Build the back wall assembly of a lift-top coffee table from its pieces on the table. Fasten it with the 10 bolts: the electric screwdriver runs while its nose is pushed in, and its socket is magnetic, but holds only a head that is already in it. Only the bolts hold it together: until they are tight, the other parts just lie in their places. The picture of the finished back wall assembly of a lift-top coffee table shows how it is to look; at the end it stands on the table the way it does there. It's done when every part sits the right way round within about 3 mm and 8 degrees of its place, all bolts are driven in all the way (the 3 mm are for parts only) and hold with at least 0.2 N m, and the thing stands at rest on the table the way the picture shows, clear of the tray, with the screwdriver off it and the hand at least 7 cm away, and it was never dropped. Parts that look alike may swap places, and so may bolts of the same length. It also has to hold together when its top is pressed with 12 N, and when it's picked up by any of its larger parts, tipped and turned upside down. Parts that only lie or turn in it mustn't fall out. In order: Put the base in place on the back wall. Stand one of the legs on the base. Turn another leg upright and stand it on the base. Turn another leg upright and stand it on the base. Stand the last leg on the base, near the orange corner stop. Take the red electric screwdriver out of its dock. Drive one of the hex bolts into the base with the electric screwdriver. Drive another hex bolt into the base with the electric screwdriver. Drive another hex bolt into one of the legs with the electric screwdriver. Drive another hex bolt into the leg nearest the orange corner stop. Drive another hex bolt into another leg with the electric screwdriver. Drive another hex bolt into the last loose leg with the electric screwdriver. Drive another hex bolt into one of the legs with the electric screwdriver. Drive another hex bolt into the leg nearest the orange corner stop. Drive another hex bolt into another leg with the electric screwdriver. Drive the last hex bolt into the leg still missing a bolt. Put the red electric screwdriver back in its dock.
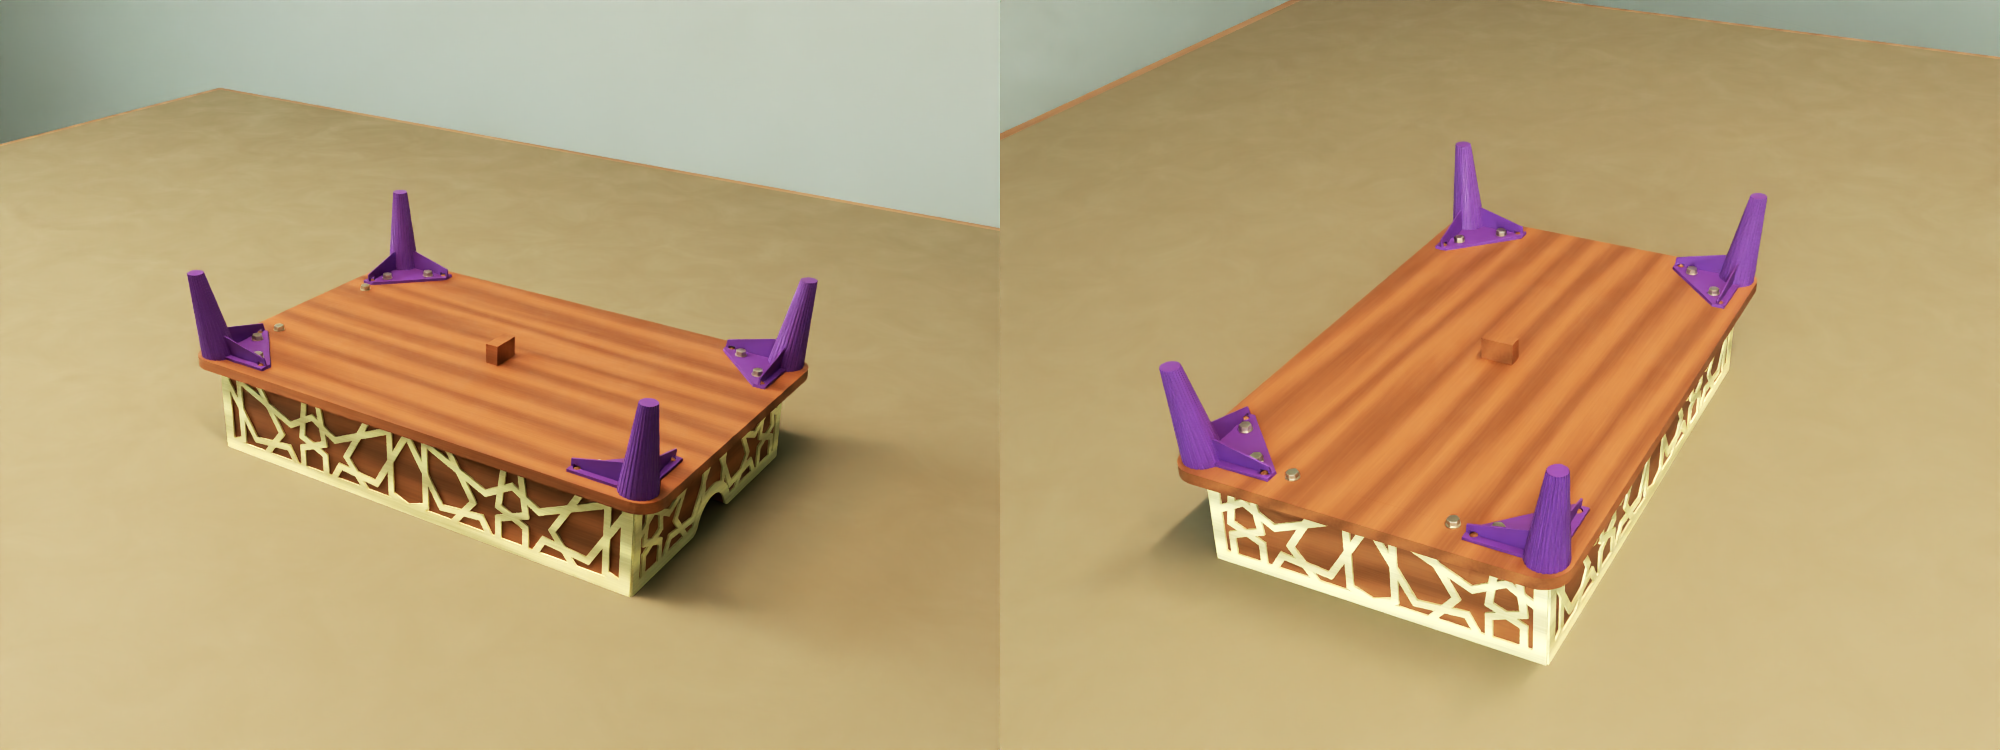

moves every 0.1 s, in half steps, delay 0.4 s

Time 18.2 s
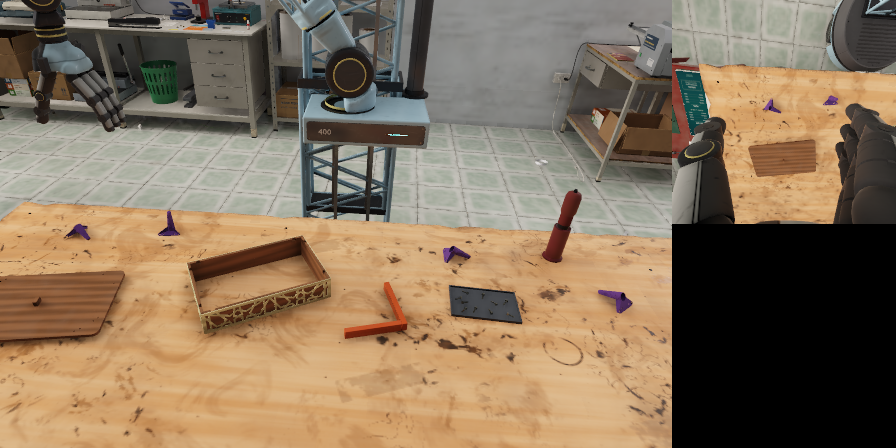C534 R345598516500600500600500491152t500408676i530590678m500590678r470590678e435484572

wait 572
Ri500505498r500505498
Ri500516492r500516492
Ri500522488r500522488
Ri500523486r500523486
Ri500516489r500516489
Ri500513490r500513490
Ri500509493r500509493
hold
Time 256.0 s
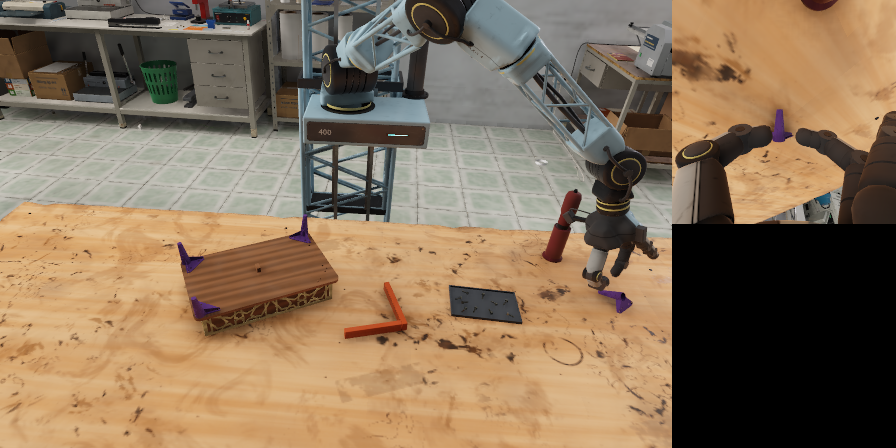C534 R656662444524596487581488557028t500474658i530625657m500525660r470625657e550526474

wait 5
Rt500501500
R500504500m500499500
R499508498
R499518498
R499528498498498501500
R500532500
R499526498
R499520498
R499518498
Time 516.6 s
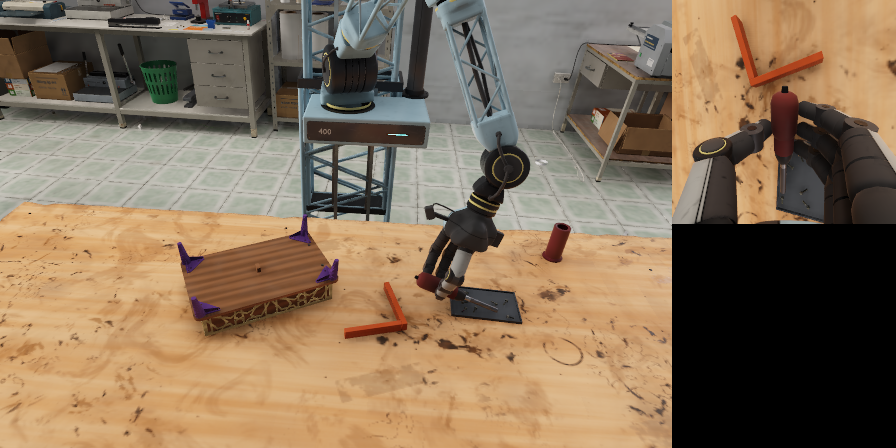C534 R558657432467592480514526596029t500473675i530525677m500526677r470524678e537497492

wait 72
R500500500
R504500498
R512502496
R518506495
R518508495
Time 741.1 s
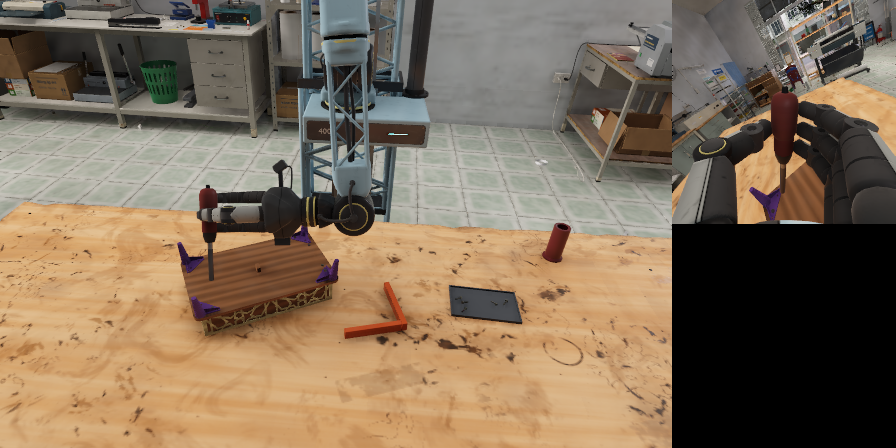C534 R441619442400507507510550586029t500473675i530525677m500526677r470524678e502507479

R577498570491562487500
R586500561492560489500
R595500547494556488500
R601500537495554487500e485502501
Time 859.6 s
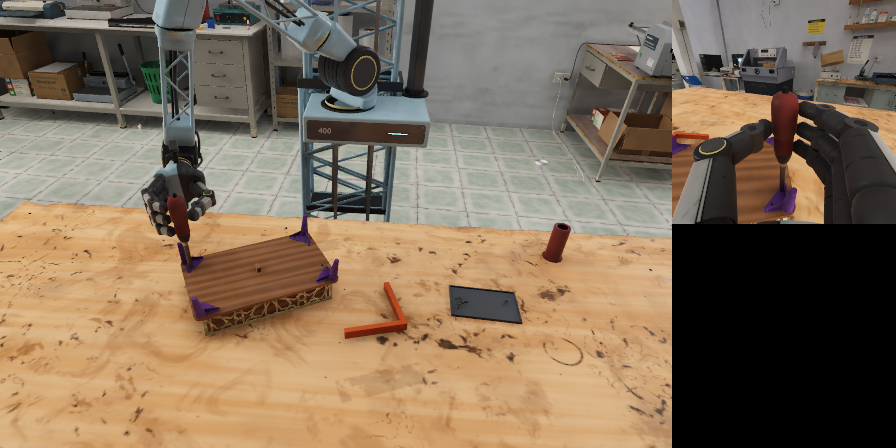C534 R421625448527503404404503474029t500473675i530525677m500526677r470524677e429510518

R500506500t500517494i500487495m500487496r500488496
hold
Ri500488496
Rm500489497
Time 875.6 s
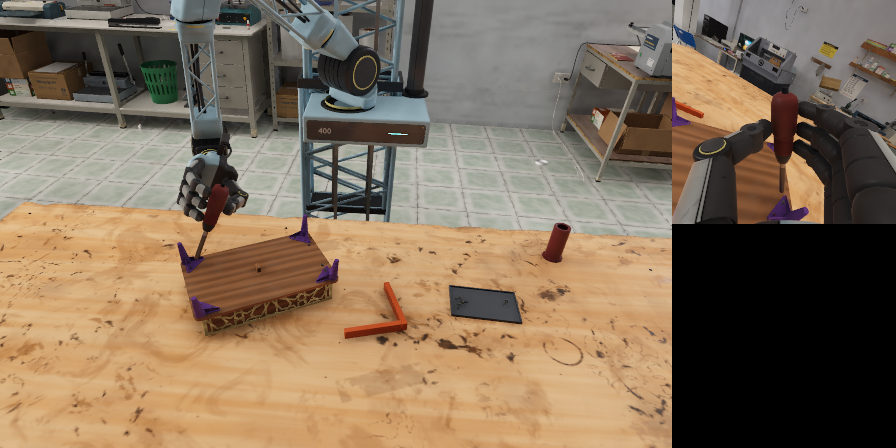C534 R440620452527502404411461474029t500473675i530525677m500526677r470523678e437504516

R595488444503464492500
R597488447503464492500
R599492452503464494500
R602494458504464495500e540508461
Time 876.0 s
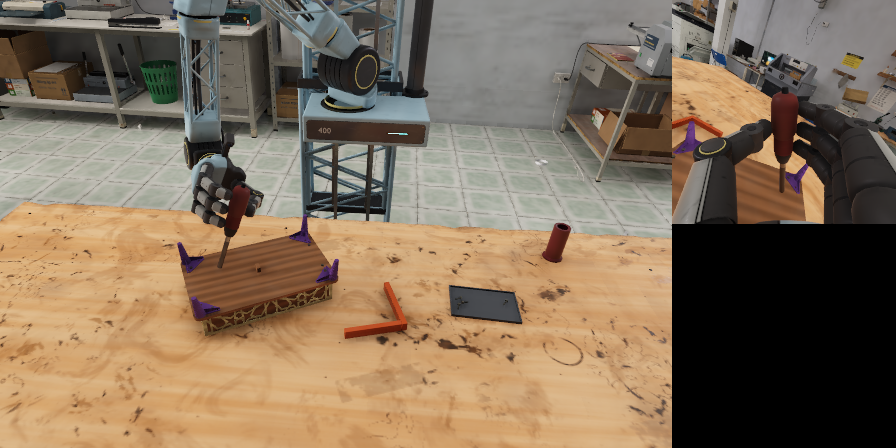C534 R454616440547501412417466456029t500473675i530525677m500526677r470523678e443502511

R603496464506464495500
R607496467506464495500
R607498471507464496500
R609500475506464499500e548512459
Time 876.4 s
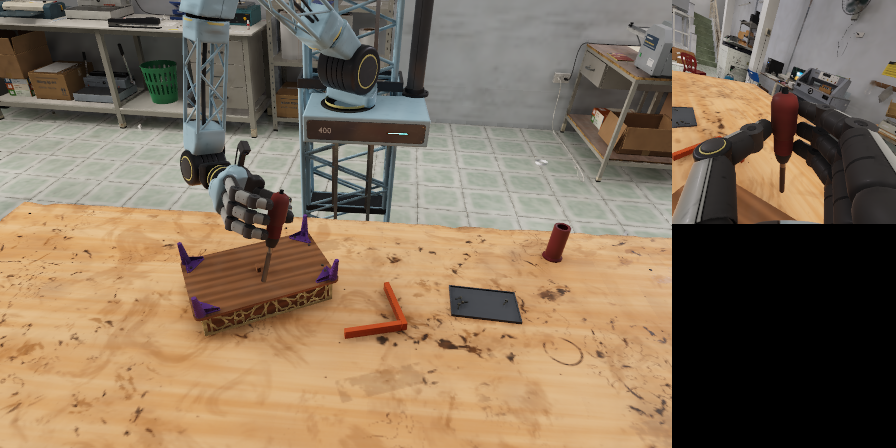C534 R474614430568499426429471435029t500473675i530525677m500526677r470523678e450503503

R611502478506464499500
R612502482508466498500
R611502487509466500500
R611502492507466501500e556512464
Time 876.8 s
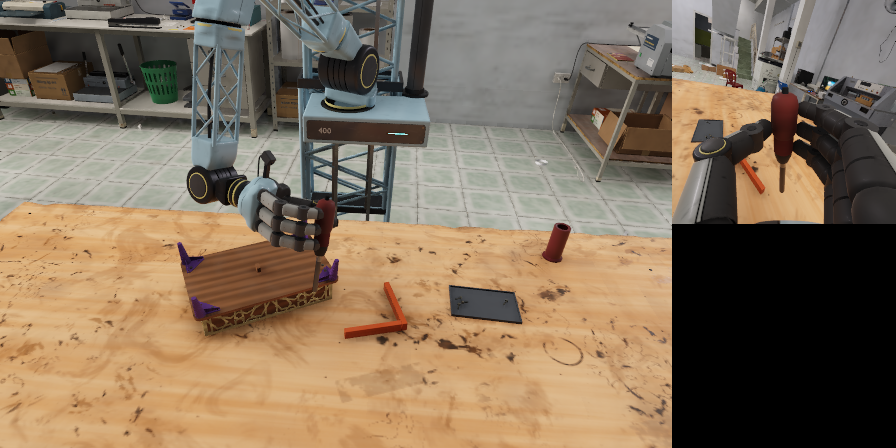C534 R496613423584499446447477418029t500473675i530525677m500526677r470523678e458505496

R611504496508466503500
R613506500508466503500
R611508505507466505500
R611510510507466505500e566520466
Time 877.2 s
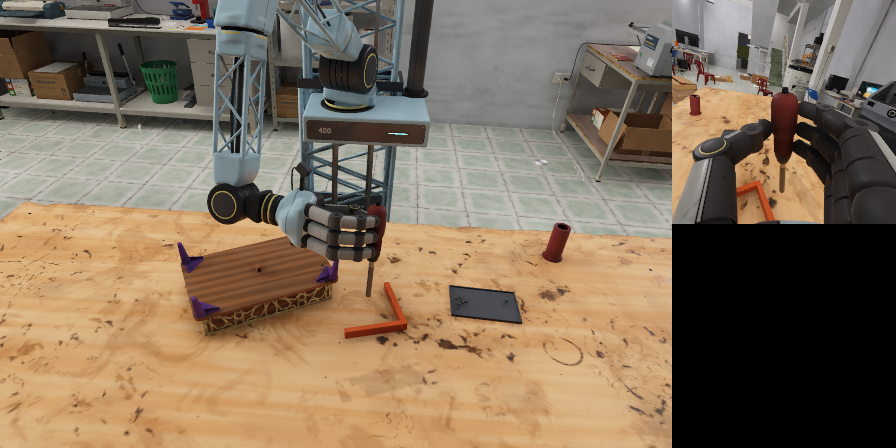C534 R519614420595501469469482407029t500473675i530525677m500526677r470523678e468508487

R610512512507466505500
R610514517507466505500
R608518520506466508500
R610520524506468508500e576522474
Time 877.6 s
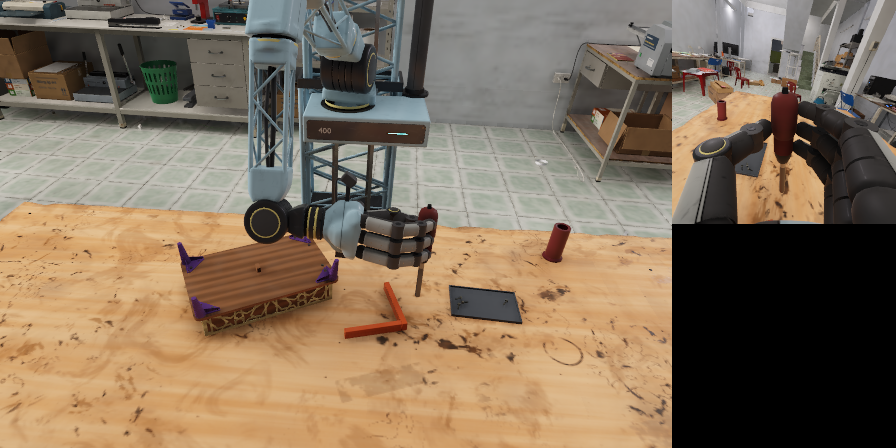C534 R542616420600504493494487401029t500473675i530525677m500526677r470523678e479511480

R610520528507468510500
R608524529506468511500
R602526530504470512500
R596532533503472510500e577530482
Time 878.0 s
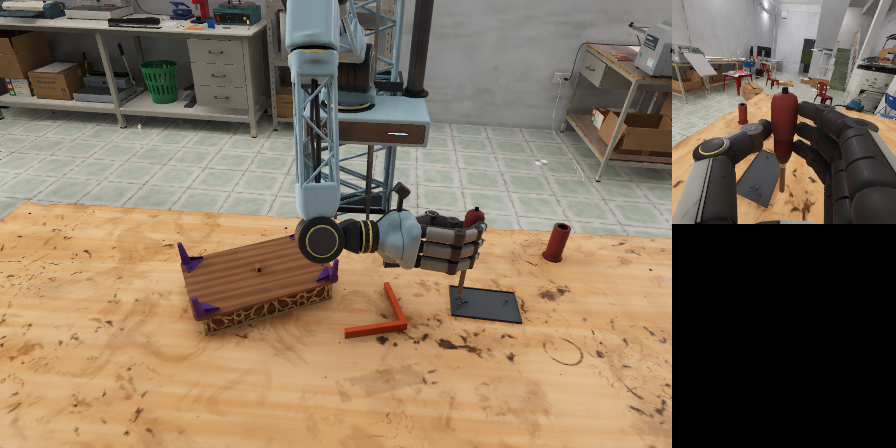C534 R565619424598508518518492402029t500473675i530525677m500526677r470523678e493516474

R581536530502478508500
R561536522501486506500
R535530511502494504500
R517522502
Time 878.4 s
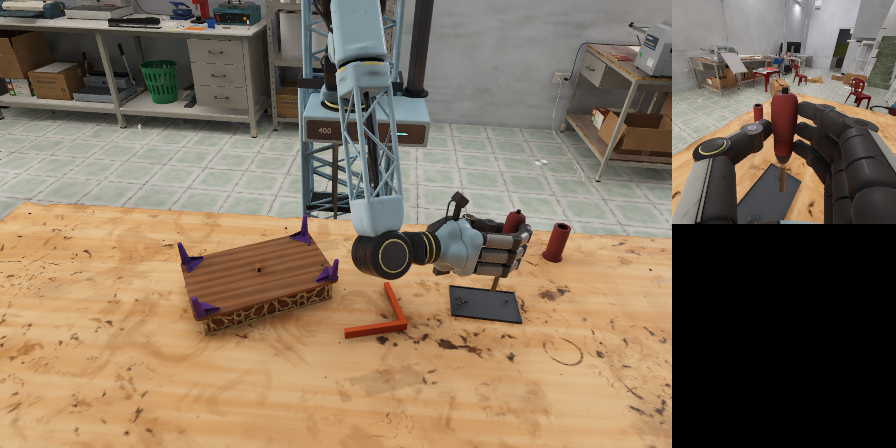C534 R587624430591514540541499409029t500473675i530525677m500526677r470523678e509521469

R506514499500500500500
hold
hold
hold
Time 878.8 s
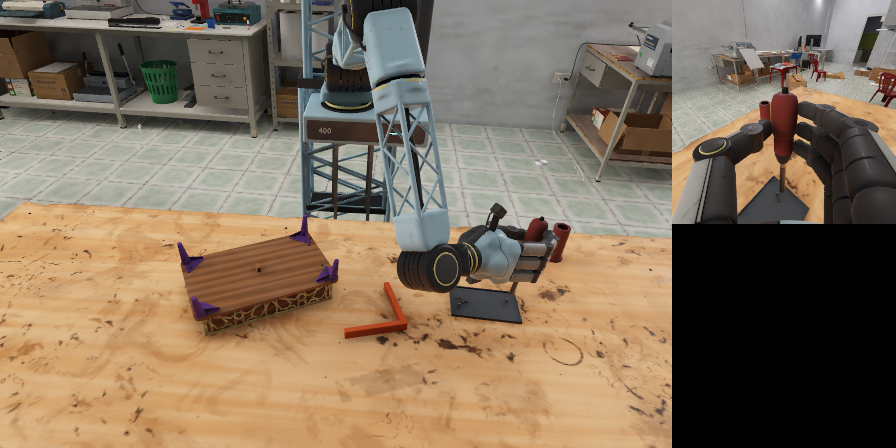C534 R600631435585517551551502414029t500473675i530525677m500526677r470523678e519527466

Rt500519493m500489496
hold
hold
hold
hold
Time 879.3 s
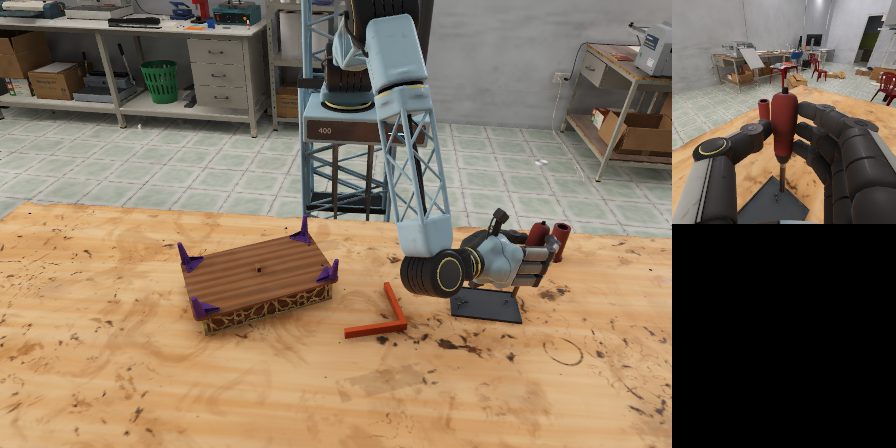C534 R601633435585517551551502414029t500473675i530525677m500525677r470523678e520529465

hold
hold
hold
hold
hold
hold
hold
hold
hold
hold
hold
Rm500489497
hold
hold
hold
hold
hold
hold
hold
hold
hold
hold
hold
hold
hold
hold
Ri500490497
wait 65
R500500500
R501506502
R502512504
R502518504
R502518504
R501514502
R501508502
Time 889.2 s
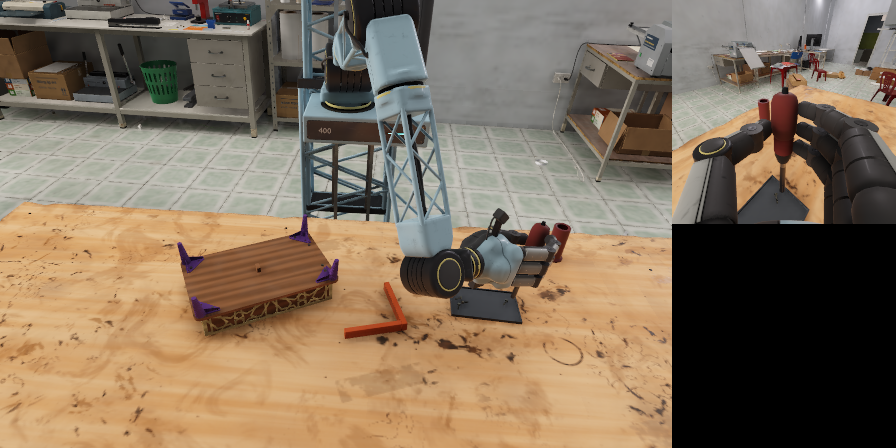C534 R601634435585517551551502414029t500473675i530525677m500525677r470523678e520529465

R500504500
R498502501
R496500502
R494498505
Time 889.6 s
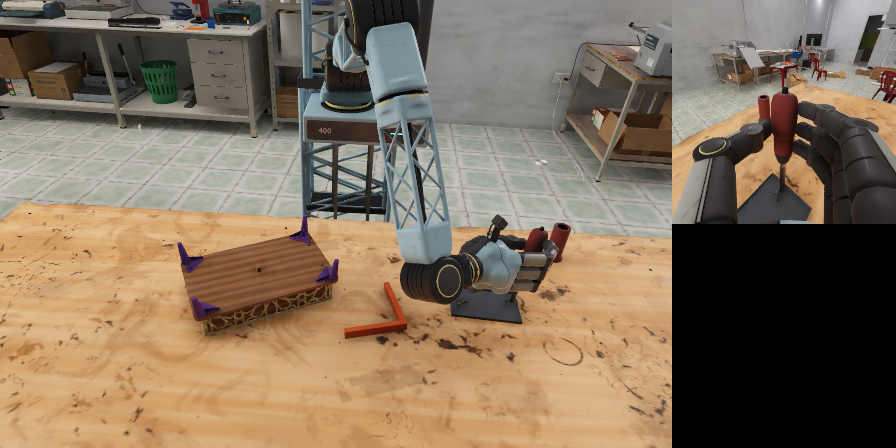C534 R601637436585517551551502414029t500473675i530525677m500525677r470523678e520532464

R493498508
R493498508
R493498508e504494503
R492498506
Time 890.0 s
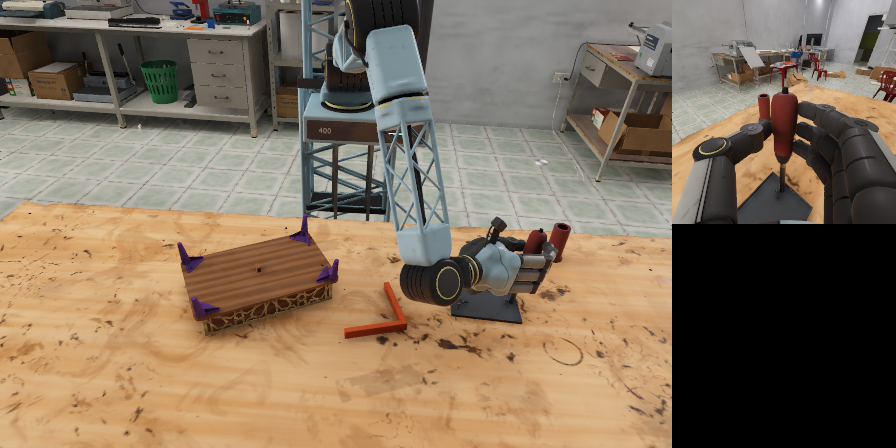C534 R601638436585517551551502414029t500473675i530525677m500525677r470523678e520533464

R494500505
R495500503
hold
hold
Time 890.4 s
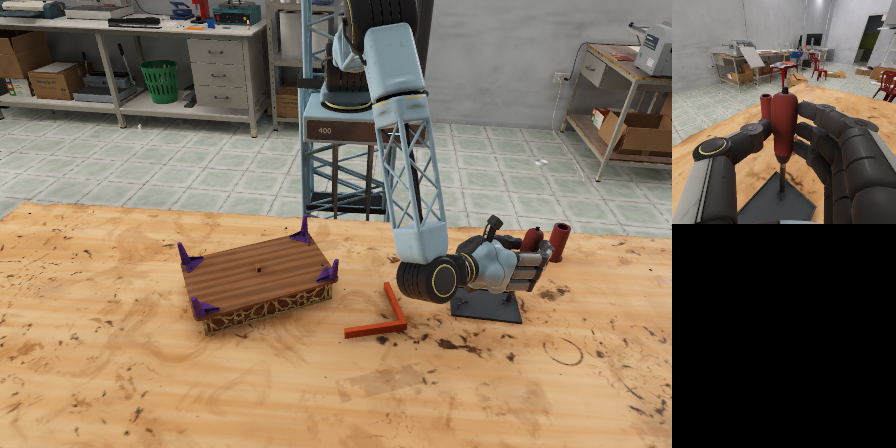C534 R600638437585517551551502414029t500473675i530525677m500525677r470523678e519531464

R503500501
hold
hold
hold
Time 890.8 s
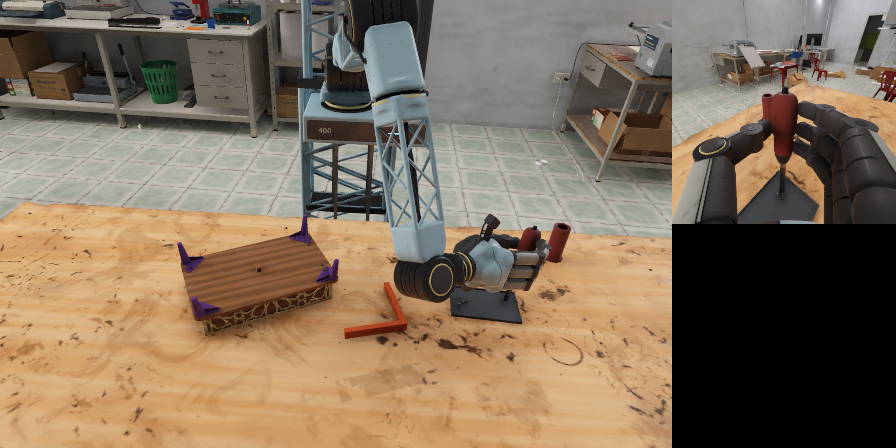C534 R599638438585517551551502414029t500473675i530525677m500525677r470523678e519531464

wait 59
Rm500490497
hold
hold
hold
hold
hold
hold
hold
hold
hold
Rt500520493
hold
hold
hold
hold
hold
R498498501
R495498503
R493500504
hold
hold
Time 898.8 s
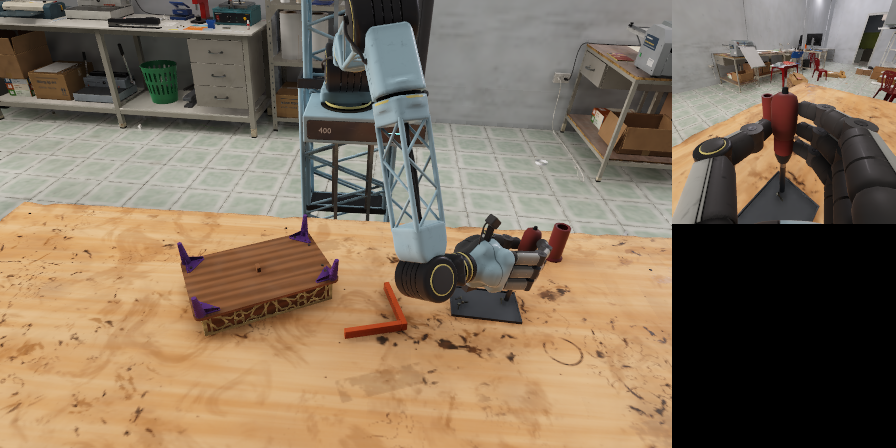C534 R599638438585517551551502414029t500473675i530525677m500526677r470523678e520531464

hold
R502498499
hold
hold
